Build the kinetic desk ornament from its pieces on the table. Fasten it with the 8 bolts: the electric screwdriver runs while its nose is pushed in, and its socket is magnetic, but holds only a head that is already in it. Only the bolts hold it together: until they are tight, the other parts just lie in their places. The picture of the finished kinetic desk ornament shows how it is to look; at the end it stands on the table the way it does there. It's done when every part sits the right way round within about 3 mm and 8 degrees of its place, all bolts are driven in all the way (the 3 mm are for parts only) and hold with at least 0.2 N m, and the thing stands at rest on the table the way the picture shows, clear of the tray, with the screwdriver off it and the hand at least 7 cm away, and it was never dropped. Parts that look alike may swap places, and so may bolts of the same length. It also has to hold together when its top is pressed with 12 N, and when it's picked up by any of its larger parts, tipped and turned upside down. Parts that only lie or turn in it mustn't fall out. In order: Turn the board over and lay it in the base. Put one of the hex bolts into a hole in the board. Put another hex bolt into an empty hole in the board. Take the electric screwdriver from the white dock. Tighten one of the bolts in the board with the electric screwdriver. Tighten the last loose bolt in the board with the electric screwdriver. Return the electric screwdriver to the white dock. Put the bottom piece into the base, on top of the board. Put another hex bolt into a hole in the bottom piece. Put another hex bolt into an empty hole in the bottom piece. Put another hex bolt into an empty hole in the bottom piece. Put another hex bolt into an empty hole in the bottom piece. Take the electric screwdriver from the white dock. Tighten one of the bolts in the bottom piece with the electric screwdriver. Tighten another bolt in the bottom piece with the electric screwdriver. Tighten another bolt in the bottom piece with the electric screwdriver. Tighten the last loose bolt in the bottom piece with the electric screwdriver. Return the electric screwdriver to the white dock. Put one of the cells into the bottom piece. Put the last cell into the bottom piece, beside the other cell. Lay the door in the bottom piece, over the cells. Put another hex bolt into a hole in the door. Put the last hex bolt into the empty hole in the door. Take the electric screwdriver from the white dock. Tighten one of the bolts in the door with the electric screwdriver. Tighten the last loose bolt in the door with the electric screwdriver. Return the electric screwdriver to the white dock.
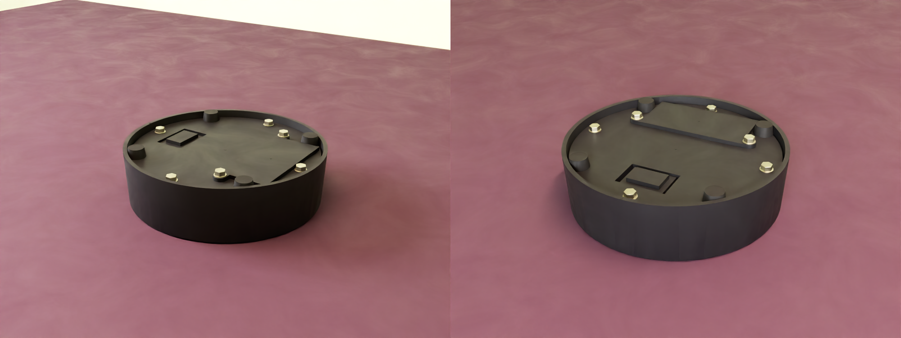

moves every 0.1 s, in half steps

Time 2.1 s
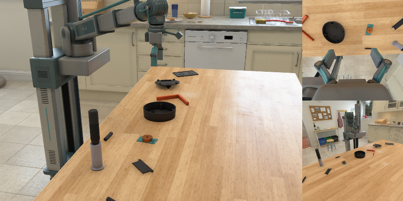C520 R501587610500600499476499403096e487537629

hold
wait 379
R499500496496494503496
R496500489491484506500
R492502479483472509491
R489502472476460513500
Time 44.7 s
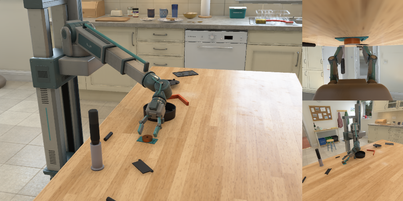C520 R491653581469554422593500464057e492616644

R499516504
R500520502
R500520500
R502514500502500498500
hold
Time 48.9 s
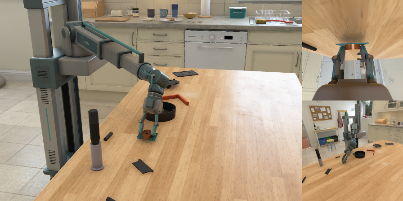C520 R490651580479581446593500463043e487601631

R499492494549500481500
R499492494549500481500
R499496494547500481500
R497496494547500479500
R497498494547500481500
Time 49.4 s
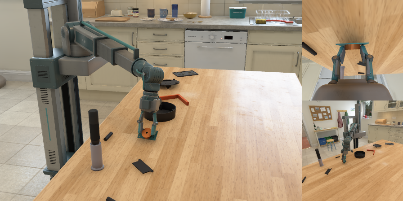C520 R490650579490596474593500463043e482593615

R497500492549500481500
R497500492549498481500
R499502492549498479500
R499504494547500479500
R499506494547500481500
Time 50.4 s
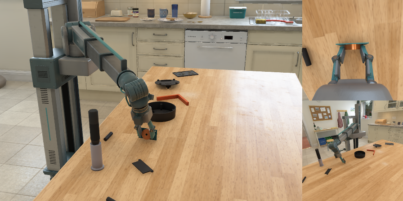C520 R489652576515593535593499463043e471597580

R499510496534500488500
R499508496526500489500
R500504498517500493500
R498502498509500496500
hold
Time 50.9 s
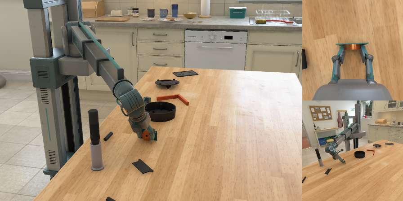C520 R489654576520584550593499463043e468603571

hold
R500500500
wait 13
R500502500
R500504502500500500540
R500504502500500500540
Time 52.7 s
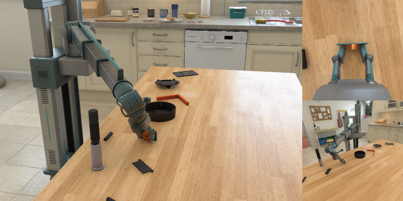C520 R489654576520584550593500463043e468604571

R500502500500500500540
R500502500500500500538
hold
hold
hold
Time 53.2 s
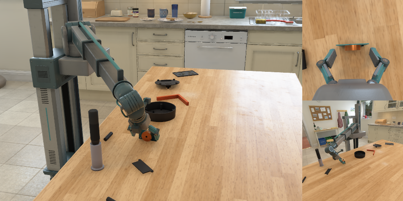C520 R489655576520584550593500463091e468604571

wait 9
R500500500494500503500
R500498502483500507500
R501498504470500512500
R501498506460500515500
R501498508453500519500
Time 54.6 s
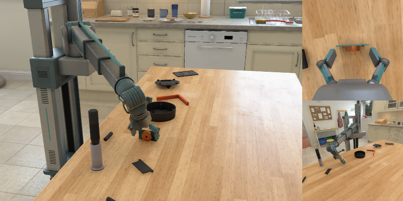C520 R489655576516590540593500463091e470601577

R503498508451500519500
R503498508449498520500
R503498506447498520500
R503498506447498520500
R503498506447500520500
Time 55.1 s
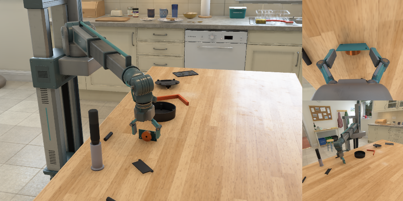C520 R489654578504600509593500464091e476596595

R503498506449500520500
R501500506449500520500
R503500506449500520500
R501500506447500520500
R503500506447500520500
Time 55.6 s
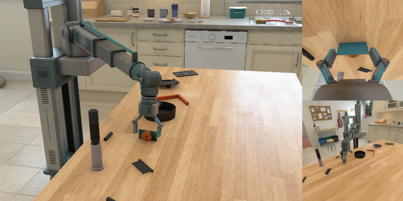C520 R490654579491597476593500464091e482597614

R503500506447500520500
R503500508449500522500
R503500508449500522500
R503500508449500522500
R503500506447500520500
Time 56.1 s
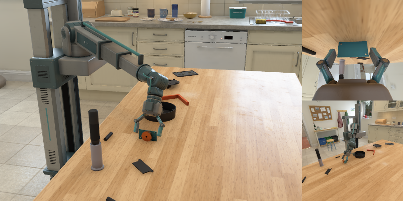C520 R490654580479581446593500464091e487604631

R503502506447498520500
R505500505449498520500
R503502506451498519500
R503502506454500517500
R501502506460500515500
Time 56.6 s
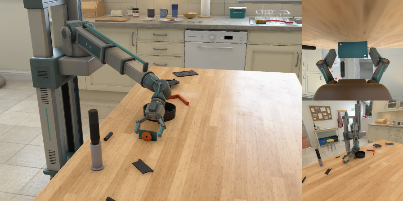C520 R491655581470556423593500464091e491617643

R503502506466500512500
R503500504476500511500
hold
R500500500492500503500
hold
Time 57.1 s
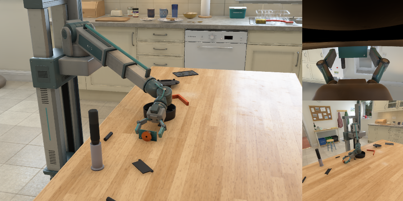C520 R491655582467541415593500464091e493624648

hold
R500500500
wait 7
R500500500500500500481
hold
hold
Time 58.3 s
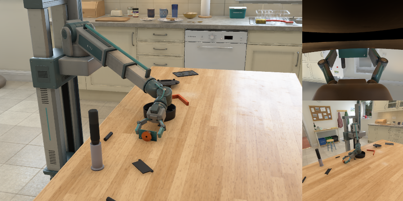C520 R491655582467541415593500464081e493625648

hold
hold
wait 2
R500494500500500500490
R500488500
R500476500
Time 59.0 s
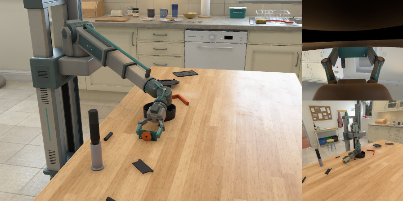C520 R491655582467541415593500464079e493624648

R500472500
R500476500
hold
hold
hold
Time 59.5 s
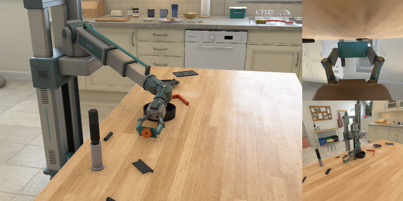C520 R491651582467541415593500464079e493621648

hold
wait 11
R501484504502500500500
R502464510506500499500
R506444523518500497500
R510436541530500495500
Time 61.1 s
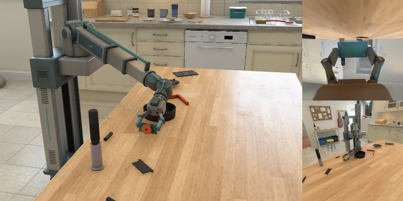C520 R491646584467545417593501464079e493617648

R512440557541498492500
R514452567547498491500
R515466570551498489500
R515476570553498488500
R515484570553498488500
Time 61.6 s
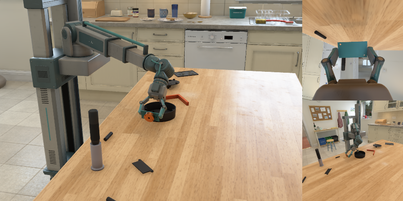C520 R494638596472570434594506466079e493597651

R517488570553496488500
R517492570553496488500
R515494570555496488500
R513496571554496486500
R513496573554496486500
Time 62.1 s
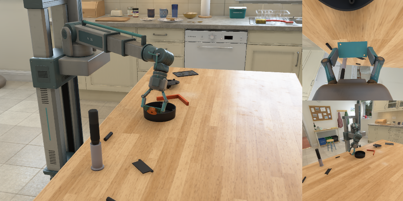C520 R497637609479590462595510471079e492586650

R514498575552496484500
R516500576552496484500
R516502576552494484500
R516502574552494484500
R515500572552494482500
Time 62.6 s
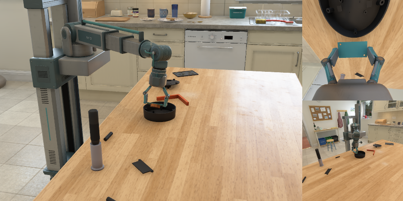C520 R500637623490599493597508478079e489581647

R515500572552496482500
R515502572554496482500
R518504574554496482500
R517516572551494480500
R517528570547496481500
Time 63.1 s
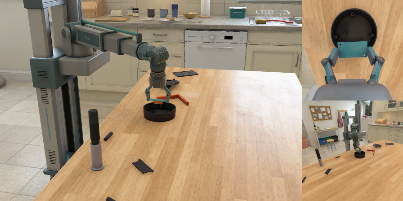C520 R503638637501597526599503483079e486582642

R512550557538496485500
R508570535526498489500
R505576517
R503572506
R500556502
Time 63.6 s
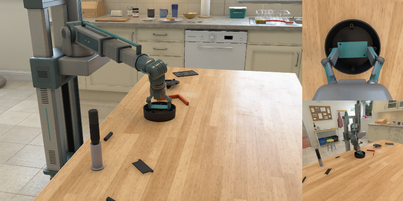C520 R504651643507592540599500485079e485595640

R498540500
R498524500
hold
hold
hold
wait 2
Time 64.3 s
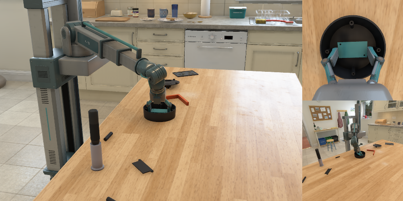C520 R504655643507592540599499485079e485599640

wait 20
R500502498
R500506498
R500510498
R500512498
hold
R500506500
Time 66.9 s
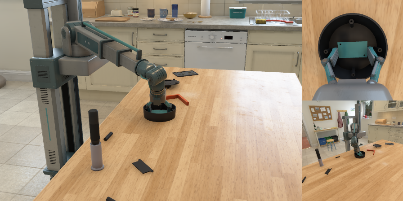C520 R504656643507592540599499485079e485601640

hold
hold
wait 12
R500502500500500500514
R500502500500500500507
hold
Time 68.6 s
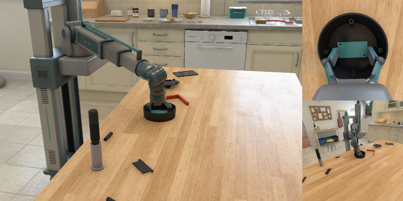C520 R504657643506591540599500485083e485601640

hold
hold
hold
hold
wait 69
R498482500
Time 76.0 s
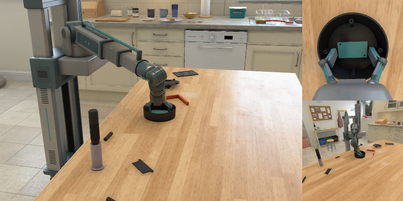C520 R504657643507592540599500485086e485601640

R498458500
R498426502
R501400508500504502493
R511400539506516509500
R524414577511534518487
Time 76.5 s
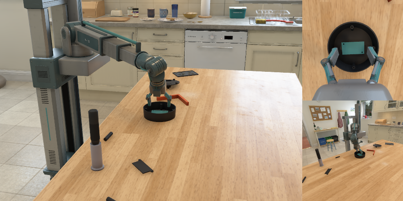C520 R504644644506592540598501483078e485590641

R537444615515550528500
R546468638518558533493
R548486650521562537500
R551494655521564539494
R553498655522564543500
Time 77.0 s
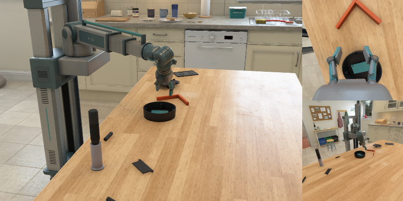C520 R512637668504588548584523451057e492586658

R552498653520564543493
R548498654520564545500
R545500656519562547493
R543500659519562549500
R543500659519560549494
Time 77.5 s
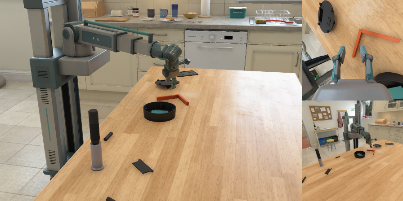C520 R521637697500582557548550428042e501589679

R545500658520560551500
R545500656518558552494
R549500656518558554500
R551498655516556554493
R551496655516556556500
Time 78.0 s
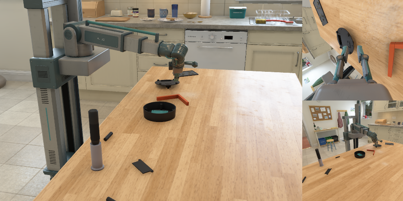C520 R530637727497575567499567425020e509592699

R551494655517554558494
R551496655515552558500
R553496657515550560500
R553498659515550560500
R553500659515548562500
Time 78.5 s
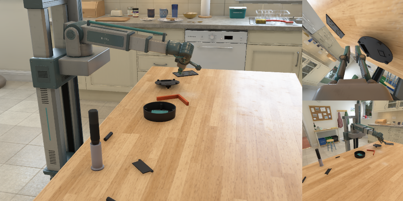C520 R539636756494566575450563440014e519595720

R551502657514548565500
R548504654514546565503
R548508650512544563500
R547510644512540563500
R546518638511538561496
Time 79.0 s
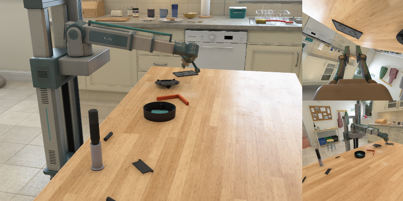C520 R548637785491557582415538464017e529601741

R543526633511534559500
R541540623510532555500
R536556609507528550500
R530568584505522540500
R521574557505514528500
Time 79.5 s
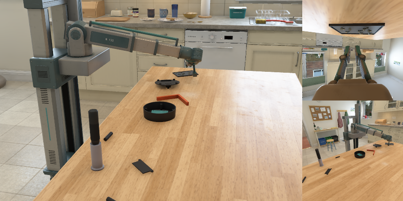C520 R555644808489549587402506484013e537611758

R512566532
R505550517
R501532508
hold
hold
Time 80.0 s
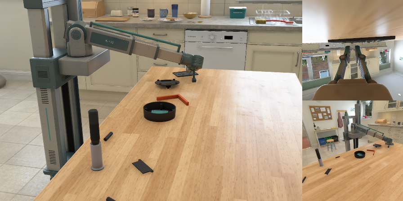C520 R557653812489547588401500487013e539620761

hold
hold
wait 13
R500506498498502500500
R500512498498504500500
R500518498498506500500
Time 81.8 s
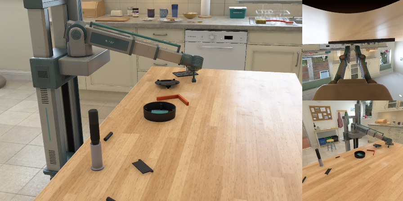C520 R557654812490547587401500488013e539621761

R500518498
hold
R500508500
hold
hold
hold
R500500500
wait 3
R500500500500500500487
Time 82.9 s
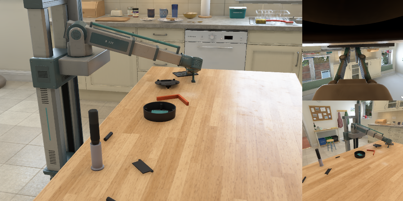C520 R557657812491548587401500490013e538623761

hold
hold
hold
hold
hold
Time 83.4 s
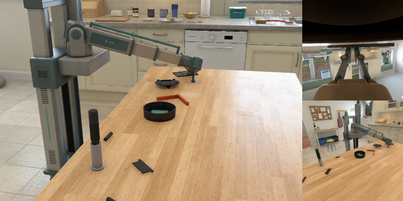C520 R557657812491548587401500490008e538623761

hold
R500496500
R500492500
R500482500
R500474500
R500474500
